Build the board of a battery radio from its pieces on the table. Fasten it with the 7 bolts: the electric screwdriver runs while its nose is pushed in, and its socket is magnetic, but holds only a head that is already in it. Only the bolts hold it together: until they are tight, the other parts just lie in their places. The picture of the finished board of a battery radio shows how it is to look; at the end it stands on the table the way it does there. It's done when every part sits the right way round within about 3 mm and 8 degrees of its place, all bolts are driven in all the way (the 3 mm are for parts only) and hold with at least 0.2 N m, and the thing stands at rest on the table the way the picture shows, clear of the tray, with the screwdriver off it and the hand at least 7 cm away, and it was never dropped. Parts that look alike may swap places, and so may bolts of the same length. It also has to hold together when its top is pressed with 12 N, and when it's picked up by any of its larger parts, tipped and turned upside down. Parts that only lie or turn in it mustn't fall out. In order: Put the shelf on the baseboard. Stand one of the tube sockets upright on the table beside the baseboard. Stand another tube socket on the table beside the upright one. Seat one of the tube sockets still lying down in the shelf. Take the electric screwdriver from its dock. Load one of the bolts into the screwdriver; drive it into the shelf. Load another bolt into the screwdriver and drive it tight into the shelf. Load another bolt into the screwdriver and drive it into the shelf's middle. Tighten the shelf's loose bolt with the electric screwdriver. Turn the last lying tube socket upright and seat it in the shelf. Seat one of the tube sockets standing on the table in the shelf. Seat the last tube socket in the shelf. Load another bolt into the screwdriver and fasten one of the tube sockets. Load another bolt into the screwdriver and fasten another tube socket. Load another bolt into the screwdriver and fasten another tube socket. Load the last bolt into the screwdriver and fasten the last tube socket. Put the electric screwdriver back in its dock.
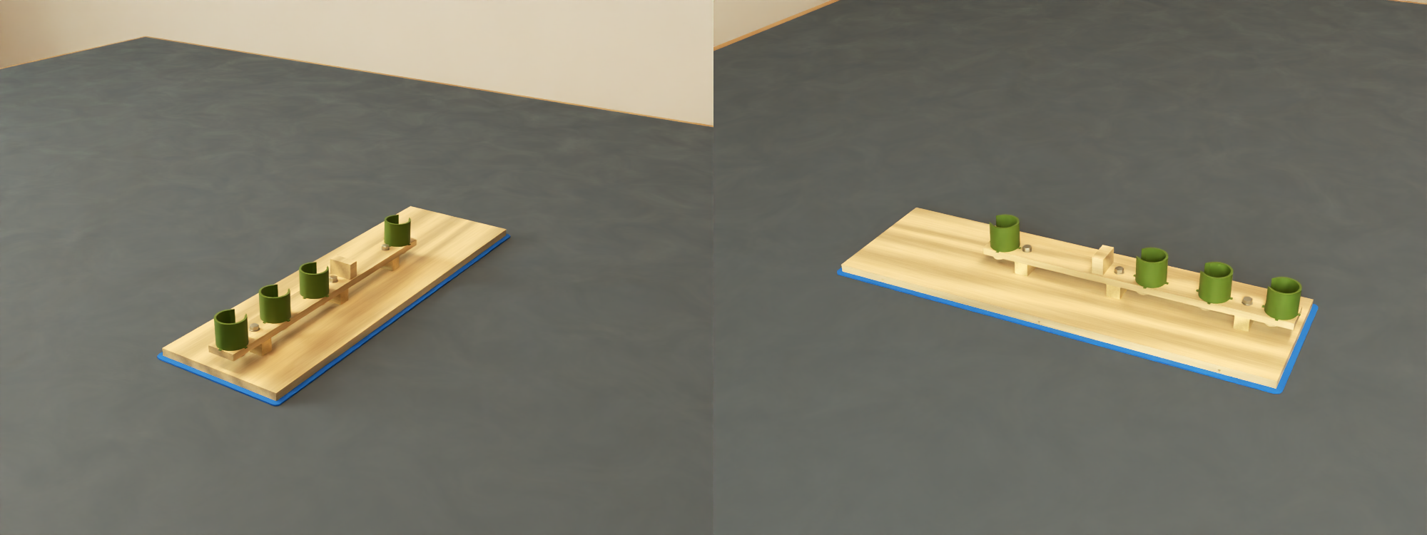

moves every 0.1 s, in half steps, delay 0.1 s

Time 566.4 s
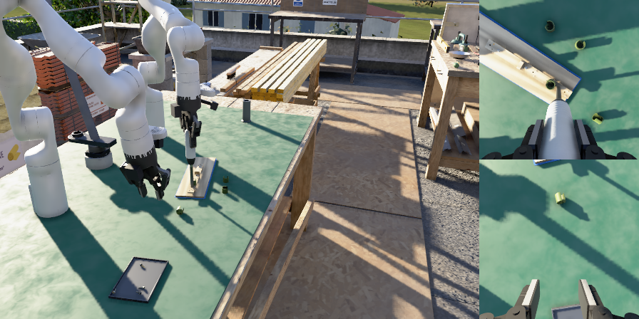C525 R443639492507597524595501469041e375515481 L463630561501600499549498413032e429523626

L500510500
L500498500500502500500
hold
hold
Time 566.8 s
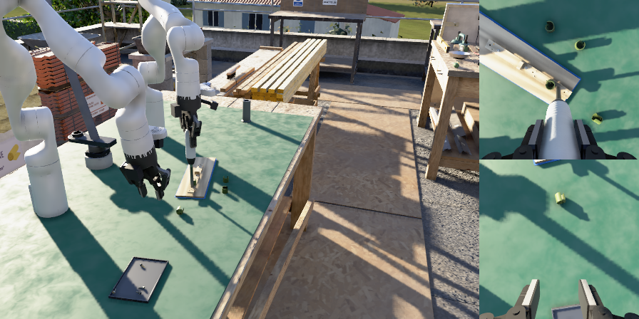C525 R443639492507597524595501469041e375515481 L463629561501600499549498413032e429523626

hold
hold
hold
hold
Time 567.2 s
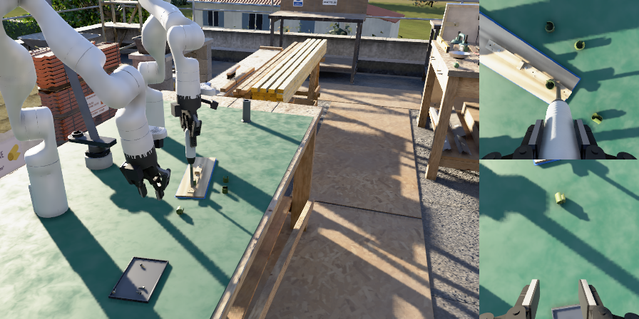C525 R443639492507597524595501469041e375515481 L463629561501600498549498413032e429523626

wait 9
L500504500500498500500
L500504500500494500500
L499504502500492500500
L497504501500494500500
hold
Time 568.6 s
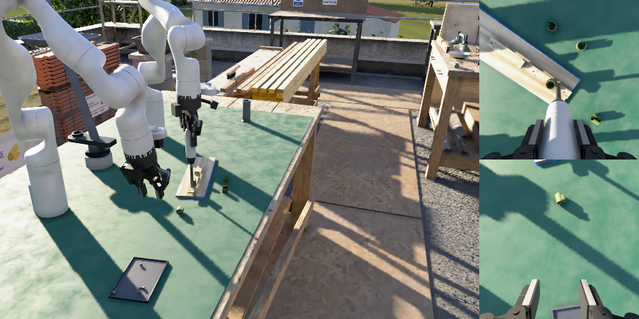C525 R443639492507597524595501469041e375515481 L463629561501600498553498415032e429523626

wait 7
L500502500
L500500500
L500498500
L500494500
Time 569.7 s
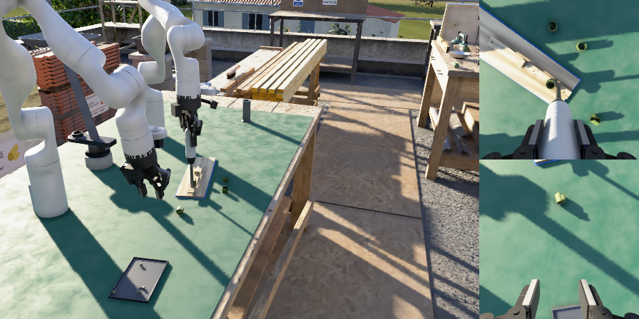C525 R443639492507597524595501469041e375515481 L463629561501600499553498415032e429523626

L500492500
L500488500
hold
hold
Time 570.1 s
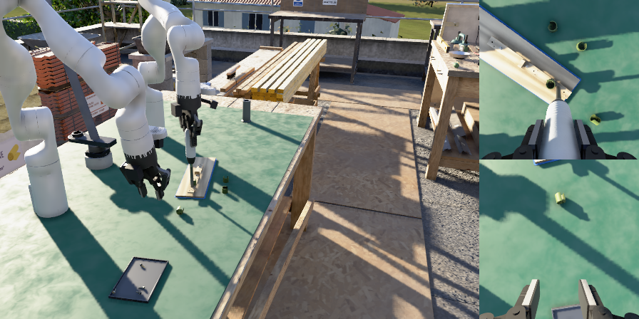C525 R443639492507597524595501469041e375515481 L463628561501600498553498415032e429522627

hold
hold
hold
hold
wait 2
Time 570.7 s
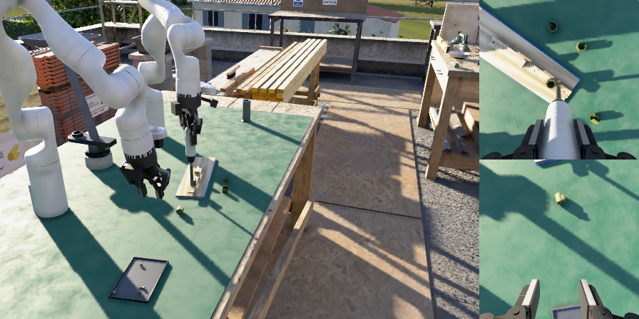C525 R443639492507597524595501469041e375515481 L463628561501600498553498415032e429523626

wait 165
R501502504497500501500 L500494500
R504506514493498502500 L500488500
R509514530484494503500 L503478505500498500500
R514522547477492507500 L506470515500496500500
R517524556472490508500 L512468527500494500500
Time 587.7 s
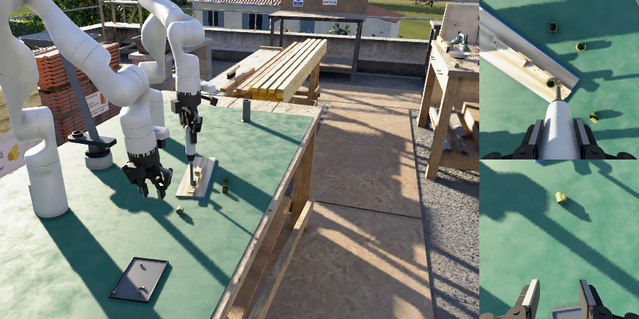C525 R444642496504598517596501471041e381513487 L463625561501600499554498416032e429521628

R516524558470490507500 L515474539500490500500
R516522558470490507504 L515478543500488500500
R514520559470490507500 L519482551500488500500
R516520558469492504500 L526484561500486500500
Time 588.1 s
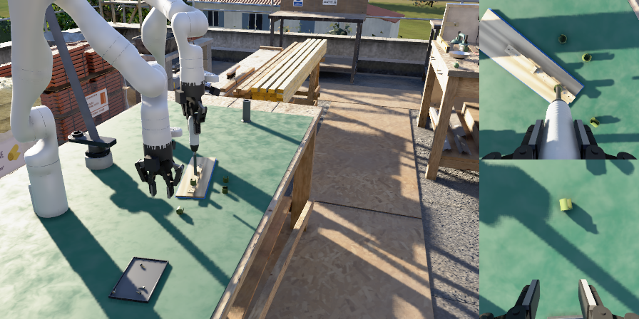C525 R448647508498600497597502478045e396512501 L466620569501600498559498420032e428516635

R516520560469490504500 L530488569502484501500
R518520561469490504497 L527486570500482500500
R521524562467490504500 L528488575500482500500
R521530562465490503500 L532488580500480500500
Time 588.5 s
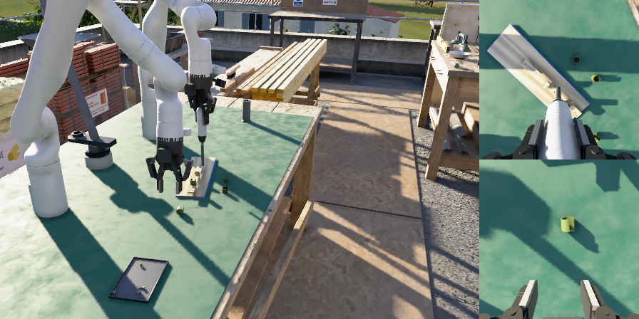C525 R452651521495597476599501484044e411516518 L472617584502600498569498428032e428511645

R516536558467490504500 L534486587502478501500
R514540547473490504500 L535484592502478501500
R509538528480494502500 L539482597500476500500
R505530510487496500500 L537482599500476500500
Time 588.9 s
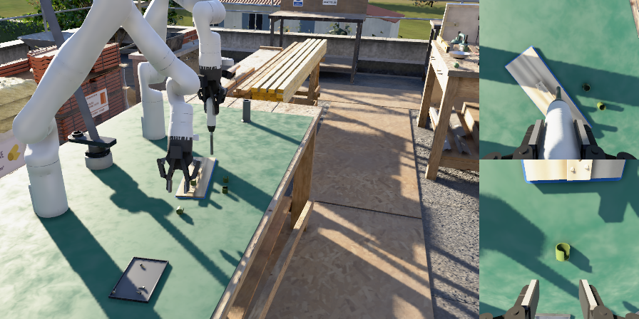C525 R455659532494590456600501490042e425526536 L479615603502600499580498439032e427507656

R502520501 L537480599500476500500
R499512497 L535482596502476501500
L537482597502476501500
L537484597502476501500
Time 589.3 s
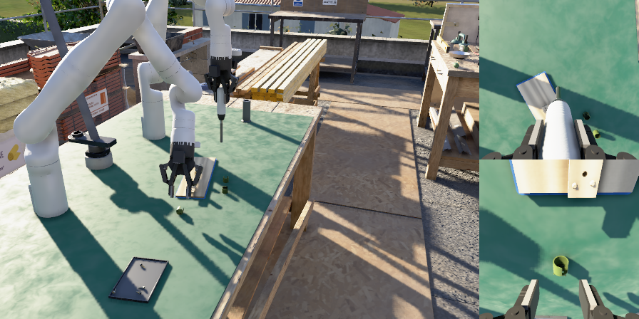C525 R456662532495588452600501491042e427528538 L487611624502600499589498455032e426504665

R500500500 L539484599500476500500
L537486597500478500500
L535484585501480498500
L526488568503484499500
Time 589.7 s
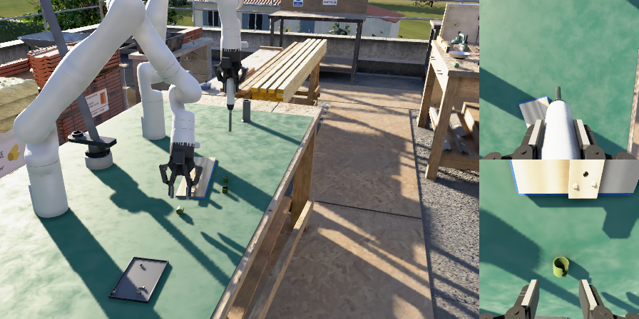C525 R456662532495588452600501491042e427528538 L495608644502600499596498470032e426503671

L520490549502488501500
L513492530500492500500
L506496513
hold
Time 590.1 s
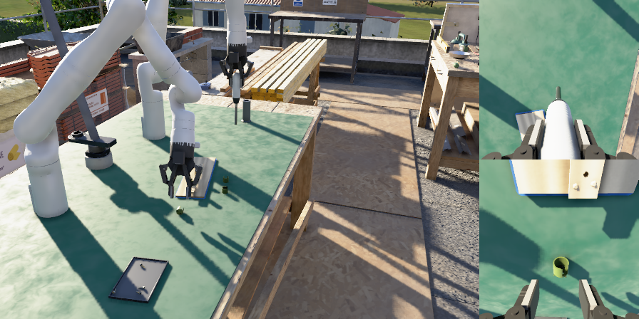C525 R456662532495588452600501491042e427528538 L498607654502600499598498478032e426503672

hold
hold
hold
hold
L500498500
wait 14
R502504501
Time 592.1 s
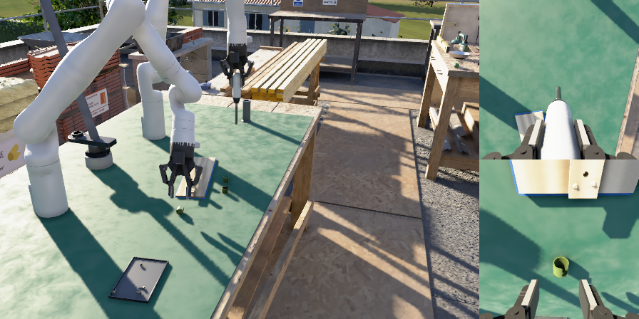C525 R456662532495588452600501491042e427528538 L498607654502600500598498478032e426503672

R503508499
R503514497
R504520495
R502526494
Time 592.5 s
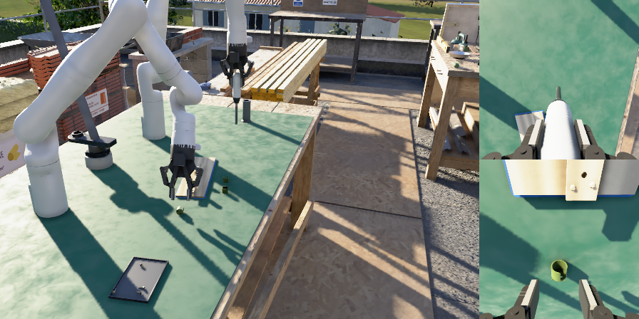C525 R456665531495588452600501491042e429530538 L498607654502600500598498478032e426503672

R501526492
R501522492
R502518494
R501514498
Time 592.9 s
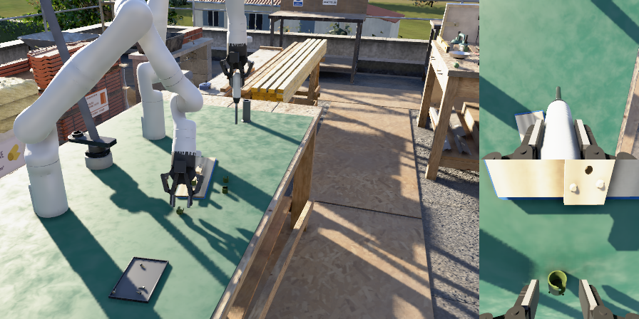C525 R457670530495588452600501491042e432533539 L498606654502600500598498478032e426503672

R501508498
R501504498
hold
hold
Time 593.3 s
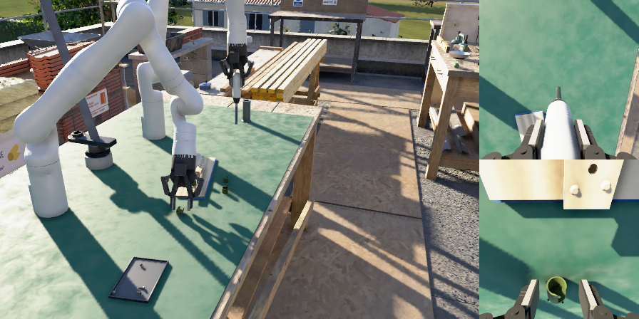C525 R457672530495588452600501491042e433533539 L498606654502600500598498478032e426503672

R500500500500500500460
R500500500500500500460
R500500500500500500460
R500500500500500500468
hold
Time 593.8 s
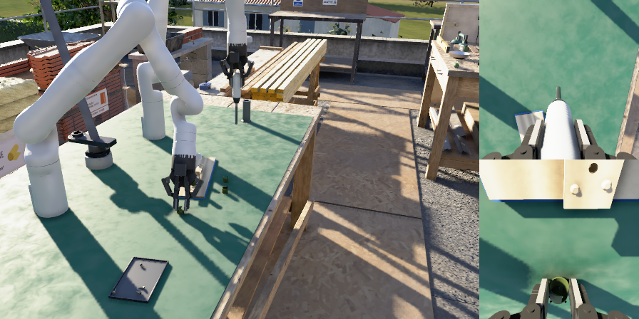C525 R457672530495588452600501491020e433533539 L498607654502600500598498478032e426503672

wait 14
R500494500
R498488499502500501500
R500482500509500499500
R499482497517500499500
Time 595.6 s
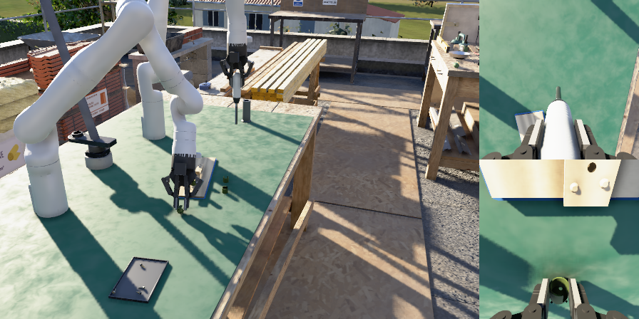C525 R456670530495588453600501491019e431531537 L498607654502600500598498478032e426503672

R499486497530502497500
R497490495543502497500
R497494495549500497500
R499498496550500496500
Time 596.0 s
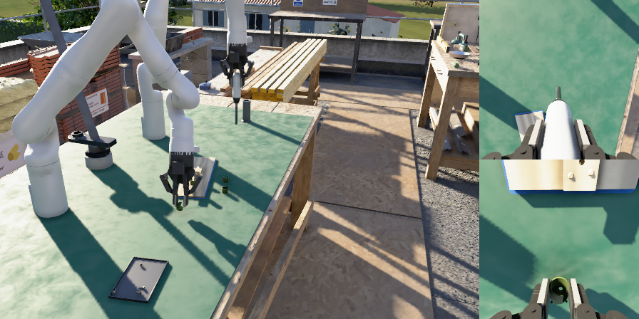C525 R456667529497597475600501491019e422525517 L498607654502600500598498478032e426503672

R499502496550500496500
R499502496549500497500
R499504497549500497500
R501502496550502496500
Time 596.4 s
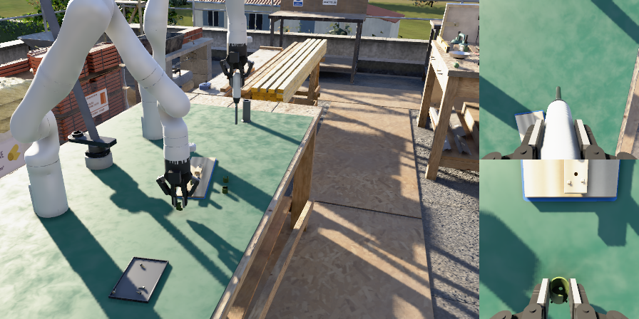C525 R456668528499600509600501492019e414528488 L498607654502600500598498478032e426503672

R500502494552502496500
R500502494556500497500e434620318
R500502494560500497500
R500500494563500496500
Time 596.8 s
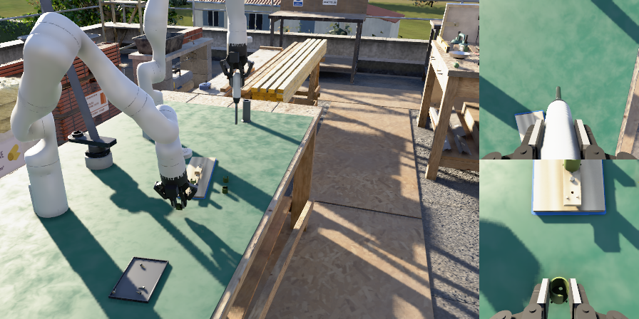C525 R455668527502590545600502493019e401550453 L498607654502600500598498478032e426503672

R500500494563502494500
R499502496559500494500
R499506496552500496500
R501508498541500497500
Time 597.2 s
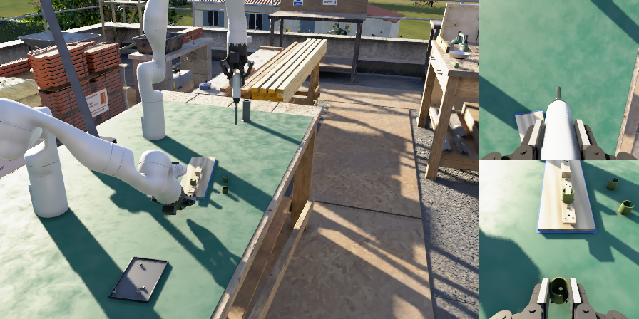C525 R455668526505563577600500493019e386586432 L498607654502600500598498478032e426503672

R501512498530500499500
R500514500517500499500
R499512502508500501500
R500508500
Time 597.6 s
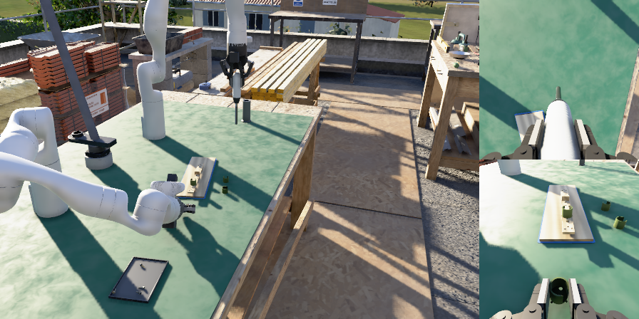C525 R455671525506548588600501493019e383601429 L498606654502600500598498478032e426503672

hold
hold
hold
hold
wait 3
